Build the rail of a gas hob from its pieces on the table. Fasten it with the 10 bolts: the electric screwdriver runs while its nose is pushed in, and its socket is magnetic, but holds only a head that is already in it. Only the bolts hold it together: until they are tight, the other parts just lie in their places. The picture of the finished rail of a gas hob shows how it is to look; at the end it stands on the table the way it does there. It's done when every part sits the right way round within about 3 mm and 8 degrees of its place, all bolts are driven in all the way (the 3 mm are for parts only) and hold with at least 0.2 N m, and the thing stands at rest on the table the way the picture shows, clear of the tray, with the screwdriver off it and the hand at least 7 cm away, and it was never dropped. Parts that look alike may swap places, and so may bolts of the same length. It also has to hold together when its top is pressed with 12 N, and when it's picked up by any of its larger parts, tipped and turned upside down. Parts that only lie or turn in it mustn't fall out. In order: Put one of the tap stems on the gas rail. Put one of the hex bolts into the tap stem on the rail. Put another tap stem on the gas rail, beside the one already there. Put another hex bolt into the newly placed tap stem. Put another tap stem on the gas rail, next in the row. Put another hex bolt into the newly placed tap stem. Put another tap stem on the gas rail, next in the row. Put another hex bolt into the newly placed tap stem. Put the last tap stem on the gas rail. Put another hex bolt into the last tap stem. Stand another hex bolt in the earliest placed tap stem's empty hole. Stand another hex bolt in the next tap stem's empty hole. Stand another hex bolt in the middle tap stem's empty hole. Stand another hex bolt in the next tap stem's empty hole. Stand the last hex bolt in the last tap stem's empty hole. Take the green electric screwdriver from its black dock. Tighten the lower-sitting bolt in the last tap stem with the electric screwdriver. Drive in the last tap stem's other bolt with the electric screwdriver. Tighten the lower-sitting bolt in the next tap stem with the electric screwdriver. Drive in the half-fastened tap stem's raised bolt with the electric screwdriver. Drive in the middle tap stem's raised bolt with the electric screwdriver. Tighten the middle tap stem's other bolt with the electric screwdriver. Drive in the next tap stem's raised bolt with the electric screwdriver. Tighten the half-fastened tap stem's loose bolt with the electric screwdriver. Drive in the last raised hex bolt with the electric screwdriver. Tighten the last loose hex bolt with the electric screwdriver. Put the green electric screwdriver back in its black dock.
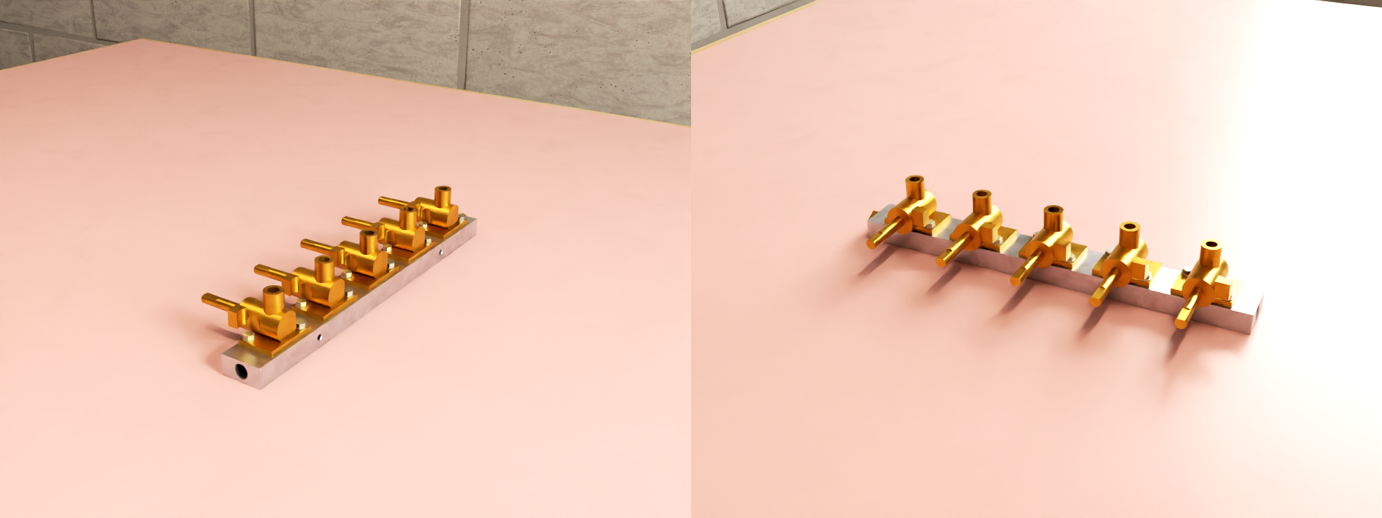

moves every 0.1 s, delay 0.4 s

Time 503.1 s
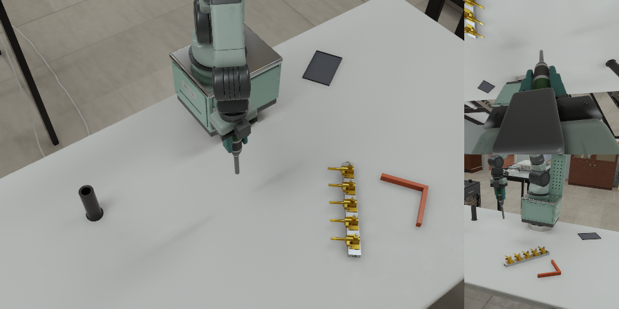C551 R507746455503599512417509446032e496634509

R551506515498499502500
R552507515497499501500
R552507515497499501500
R549507515497499500500
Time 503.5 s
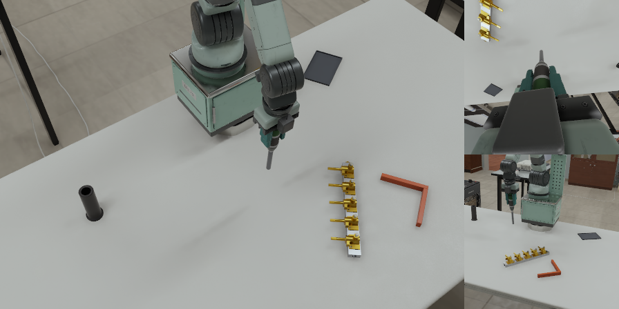C551 R529749461498599511417504444032e504635509

R550508516497499499500
R549509517497500499500
R550509518497500498500
R550509518497500498500
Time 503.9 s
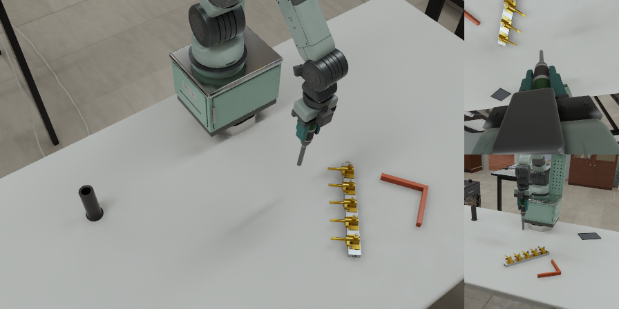C551 R552752468495600507418500443032e513637508

R547510516498500498500
R542511515498500497500
R532510512
R520508507
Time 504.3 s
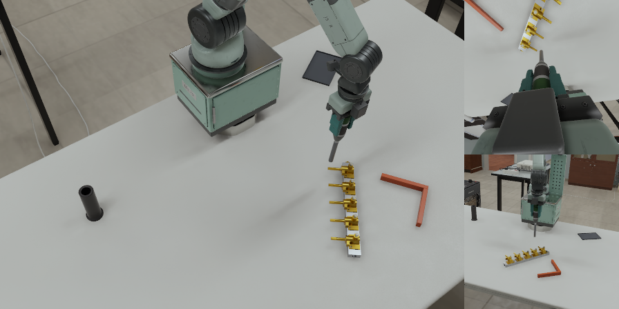C551 R573756476497600503418499443032e525641508

R511507503
R504504501
hold
hold
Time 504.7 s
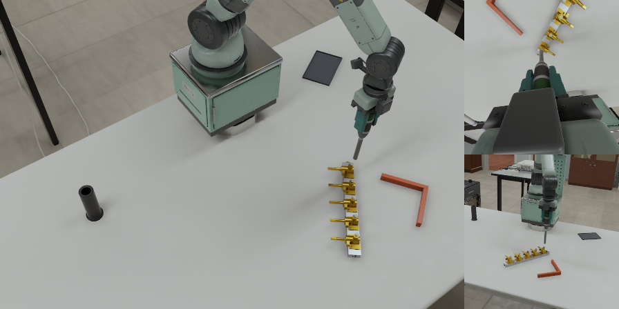C551 R589761482500600500418500443032e535646508

hold
hold
hold
hold
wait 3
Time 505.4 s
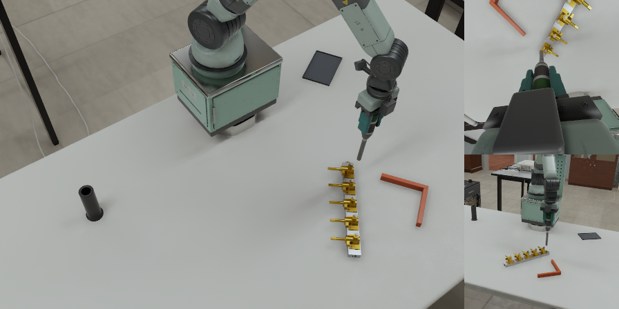C551 R591762482500600500418500443032e538647508

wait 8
R497502504
R493507510
R493512510
R497514505
R500513501
R500511500
R500510499
R500509499
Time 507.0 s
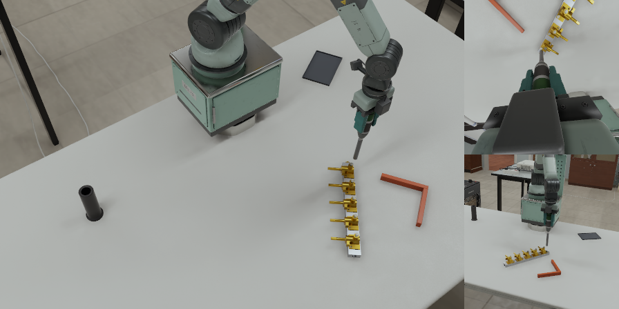C551 R589766485500600500418500443032e538647509

R500507500
R500505500
R500504500
R500503500
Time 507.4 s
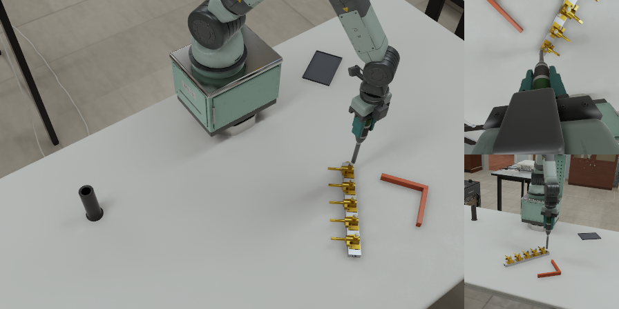C551 R589771485500600500418500443032e541650507

R500502500
hold
hold
hold
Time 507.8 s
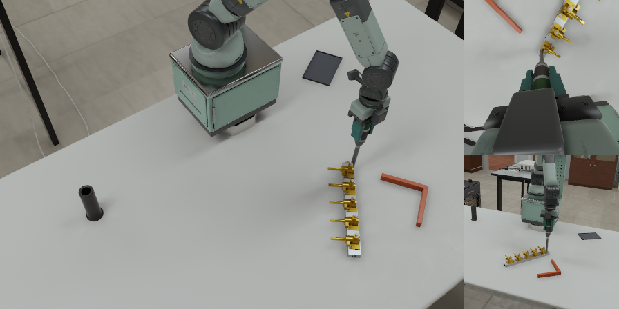C551 R589774485500600500418500443032e542651506

hold
hold
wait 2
R500501500
R500503500
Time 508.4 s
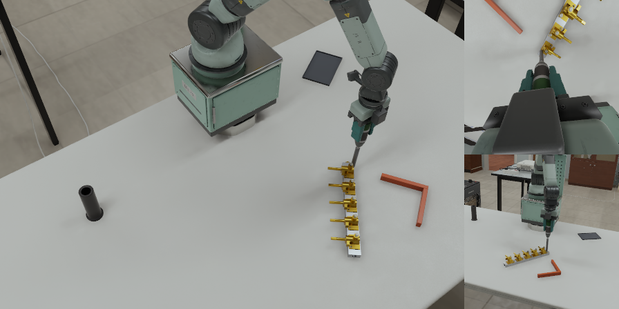C551 R589774485501600500418501443032e543651506

R499504501
hold
R499503500
R499504500
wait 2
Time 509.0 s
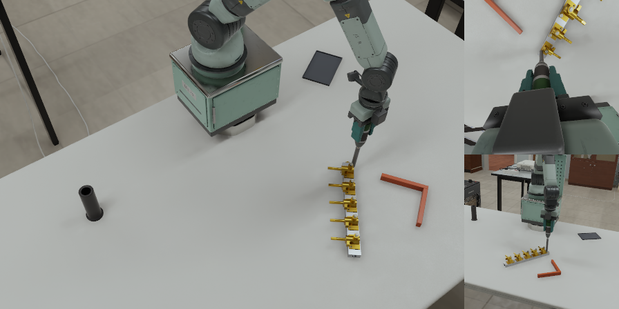C551 R589775485501600500418501443032e543652506

R499504501
hold
R499504500
R499504500
hold
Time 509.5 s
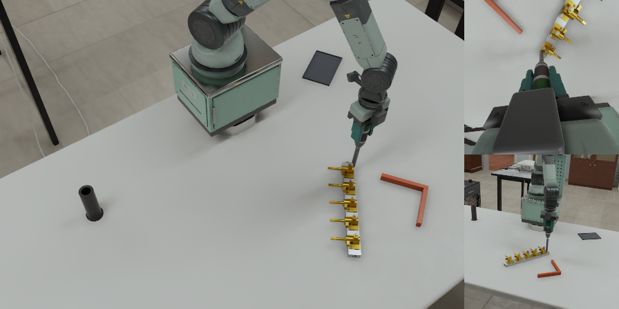C551 R589775485501600500418501443032e543652506

R499504501
hold
hold
R499505500
hold
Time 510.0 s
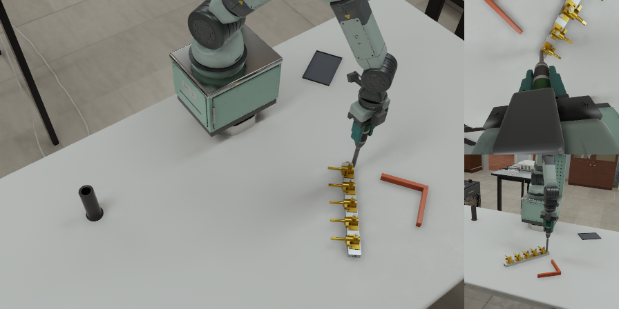C551 R589775485501600500418501443032e543652506

hold
R499504501
hold
hold
